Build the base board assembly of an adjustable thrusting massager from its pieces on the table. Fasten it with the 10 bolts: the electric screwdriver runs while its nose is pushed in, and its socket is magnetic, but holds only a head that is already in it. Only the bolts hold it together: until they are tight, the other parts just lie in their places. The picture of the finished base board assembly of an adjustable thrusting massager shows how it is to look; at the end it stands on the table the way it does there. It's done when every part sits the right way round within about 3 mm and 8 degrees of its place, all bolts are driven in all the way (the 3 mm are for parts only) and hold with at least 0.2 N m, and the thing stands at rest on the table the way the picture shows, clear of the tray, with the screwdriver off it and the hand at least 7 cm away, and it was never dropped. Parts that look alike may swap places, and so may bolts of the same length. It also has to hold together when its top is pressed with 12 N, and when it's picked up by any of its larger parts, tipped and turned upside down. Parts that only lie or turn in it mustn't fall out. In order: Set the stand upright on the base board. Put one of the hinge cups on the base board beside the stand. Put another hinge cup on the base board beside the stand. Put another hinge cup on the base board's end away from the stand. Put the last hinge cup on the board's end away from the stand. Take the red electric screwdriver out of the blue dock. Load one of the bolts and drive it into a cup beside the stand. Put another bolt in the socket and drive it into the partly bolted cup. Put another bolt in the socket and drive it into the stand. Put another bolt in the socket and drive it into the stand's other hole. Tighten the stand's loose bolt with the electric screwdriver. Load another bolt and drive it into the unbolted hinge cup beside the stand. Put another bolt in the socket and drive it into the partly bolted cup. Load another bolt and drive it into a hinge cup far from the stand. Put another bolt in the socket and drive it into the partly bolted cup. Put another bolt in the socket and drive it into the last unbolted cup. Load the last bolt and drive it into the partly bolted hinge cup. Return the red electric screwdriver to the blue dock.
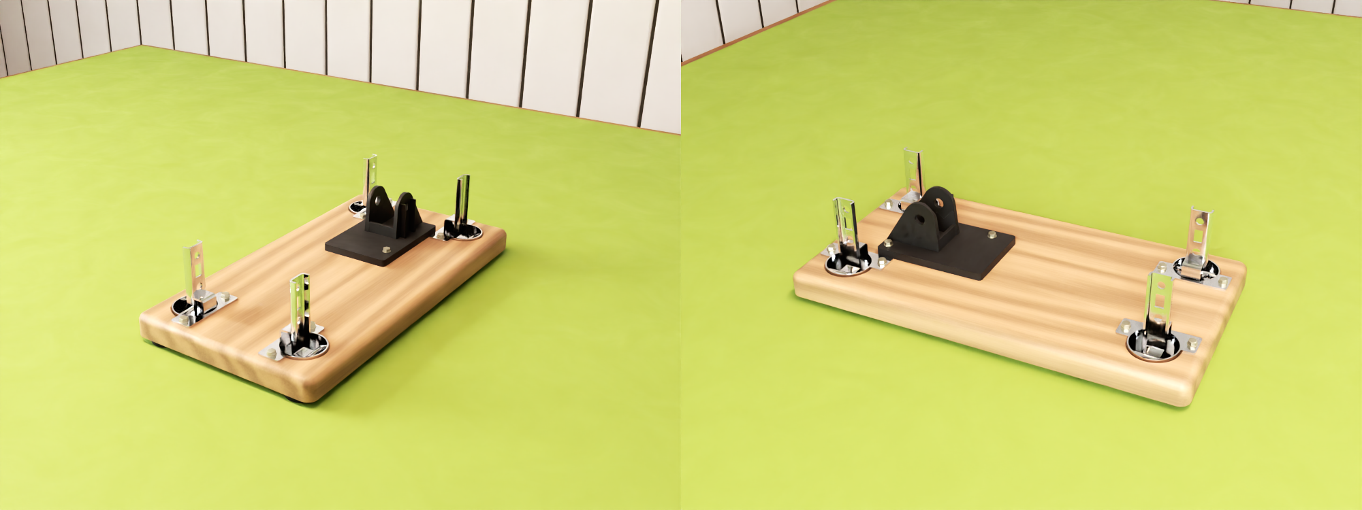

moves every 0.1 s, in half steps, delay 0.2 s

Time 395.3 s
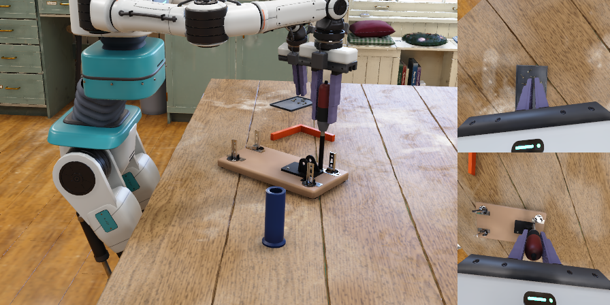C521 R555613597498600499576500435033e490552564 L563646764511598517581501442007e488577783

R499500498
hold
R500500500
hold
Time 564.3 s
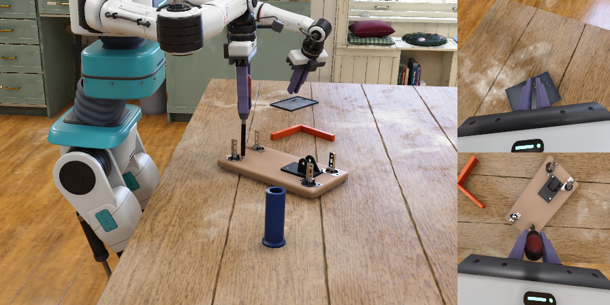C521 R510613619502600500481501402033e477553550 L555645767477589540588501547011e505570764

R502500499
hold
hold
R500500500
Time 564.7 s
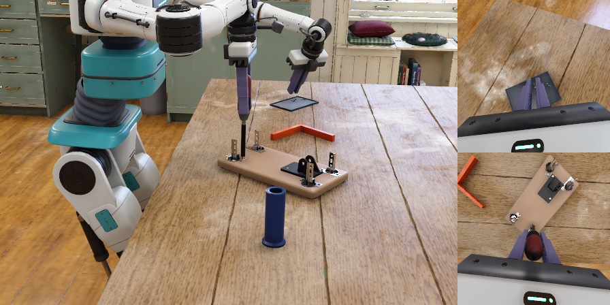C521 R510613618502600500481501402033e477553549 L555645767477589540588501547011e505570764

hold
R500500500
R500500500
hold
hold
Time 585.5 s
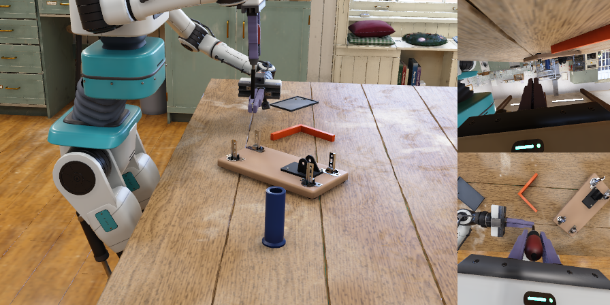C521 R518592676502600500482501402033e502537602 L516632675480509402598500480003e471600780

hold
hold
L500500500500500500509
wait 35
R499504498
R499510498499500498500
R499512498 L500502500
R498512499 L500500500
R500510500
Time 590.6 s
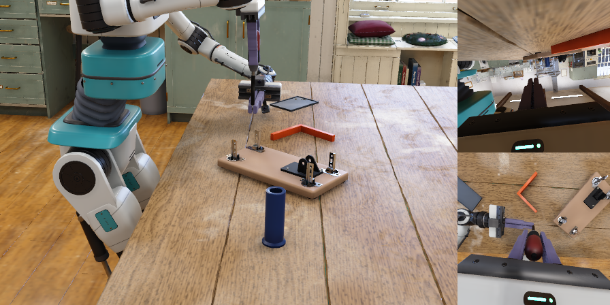C521 R517596676503600500482501402033e502539602 L516633675480504402598500480003e471602778

R501502502
R500506500
R501510498
R501510498
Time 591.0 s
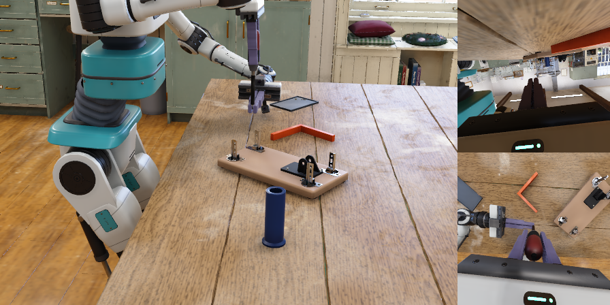C521 R517596677503600500482500402033e502538602 L516633675480504402598500480003e471602778

R501510498
R501510498
hold
R499508498
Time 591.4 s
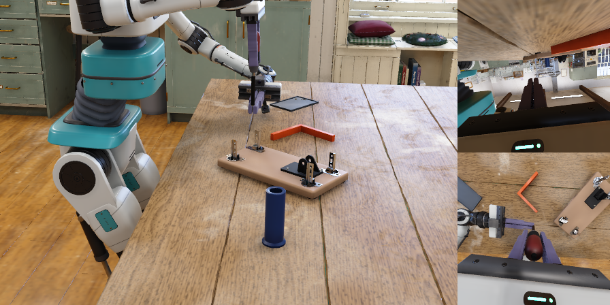C521 R518598676503600500482501402033e502539602 L516633675480504402598500480003e471602778

R500506500
R501504502 L500496500
R500498500
L500500500500500500500
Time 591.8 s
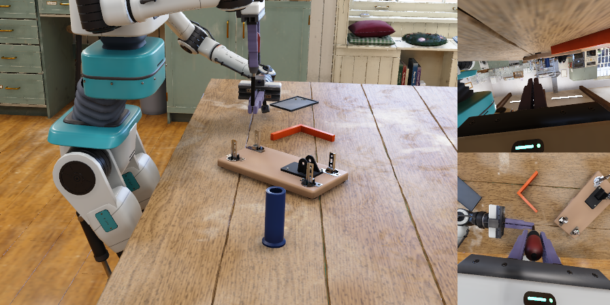C521 R518598676502600500482501402033e503539602 L516633675480505402598500480003e471602778

L500502500
hold
hold
hold
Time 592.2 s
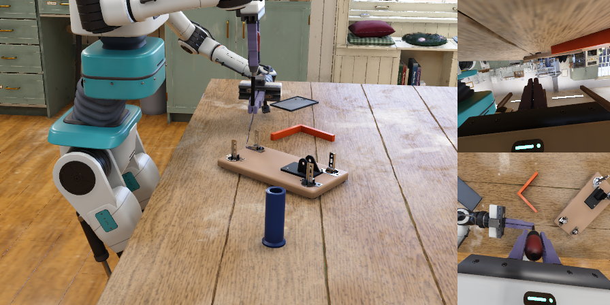C521 R518597676503600500482501402033e502539602 L516633675480505402598500480003e471602778

L500498500
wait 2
R500498500 L498496501496498501500
R500496500 L498496499
R498494501
R500494500
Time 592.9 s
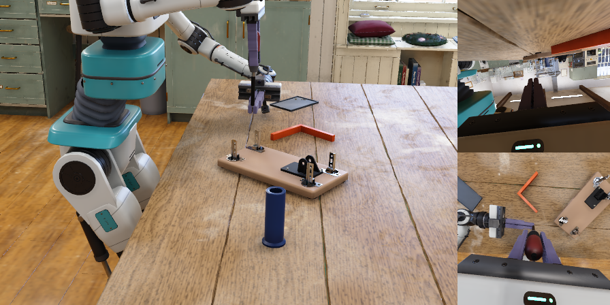C521 R518597676502600500482501402033e502539602 L516633675481504402598500481003e471602778

R500494500
hold
hold
hold
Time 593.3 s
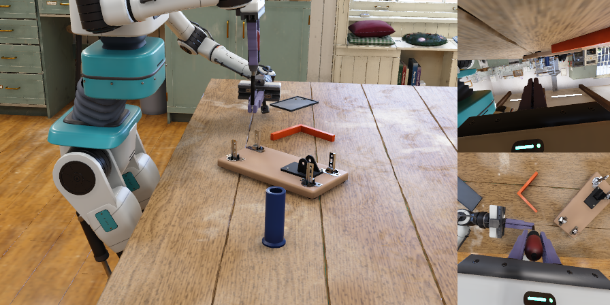C521 R518597676503600500482501402033e502539602 L516632674481503402598500481003e470602778

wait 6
L500500500
hold
hold
R500500500
R501502502 L500502500500500500515
R500502500 L500500500500500500513
R500500500
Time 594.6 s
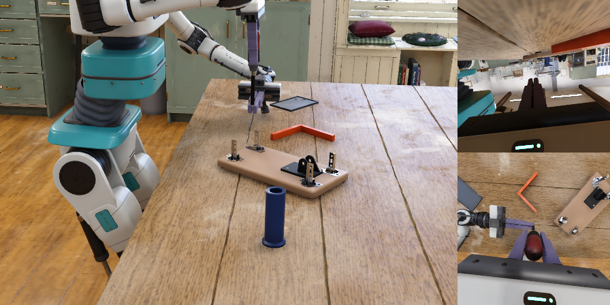C521 R518597676503600500482501402033e502539602 L516633675481504402598500481003e470602778

R500500500
hold
hold
hold
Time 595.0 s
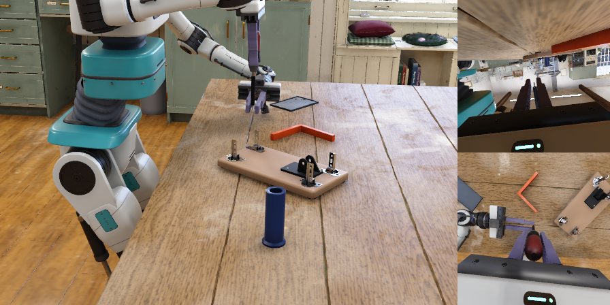C521 R518597676503600500482501402033e502539602 L516633675481503402598500481016e470602778

hold
hold
hold
hold
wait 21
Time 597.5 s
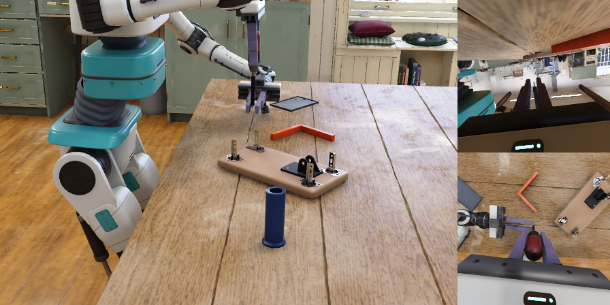C521 R518597676503600500482501402033e502539602 L516633675481503402598500481016e470602778

hold
hold
hold
hold
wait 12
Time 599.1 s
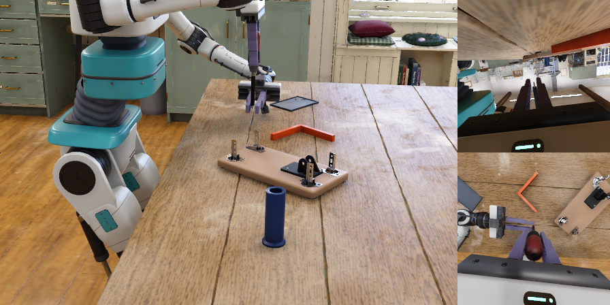C521 R518597676503600500482501402033e502539602 L516633675481503402598500481016e470602778

hold
R499492496 L502500506
R497486490 L503500512501500498500
R490486471 L507500504507502486500
R484488453 L512498489513504472500
R478490431 L515500461523508455500
R472494416 L516504436532514440494
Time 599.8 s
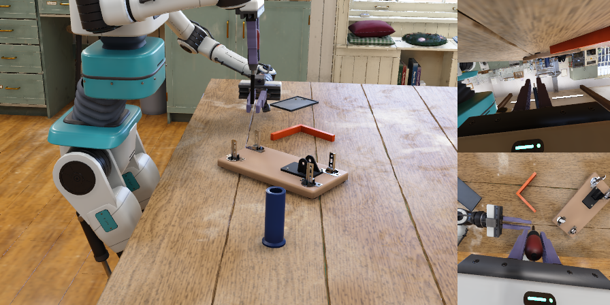C521 R517595673503600500482501402033e502538599 L517633676480506402598496480016e471601779

R469498411 L519502423537520435500
R468498409 L522500420539524434500
R466500410 L522500420539530436500
R466502410 L523502424540536438500
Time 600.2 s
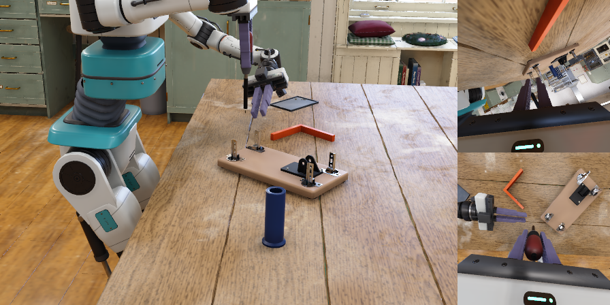C521 R511594656503600501482501402033e498538581 L521634664479536409586462465016e481597775

R470504411 L520502425541542442500
R474506416 L518500425542544448500
R479514437 L520500425541548452500
R487526460 L521502428540550456500
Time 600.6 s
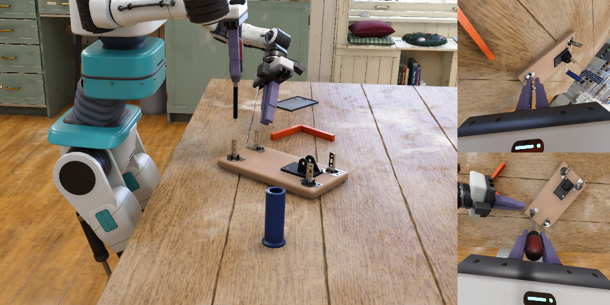C521 R504595636503600501482501402033e488541562 L527635647482570431548445431009e501588757

R495536481 L517508440537544466500
R498542494 L515516455529534476500
R500542500 L507530473517520485500
R500538500 L503540489507508494500
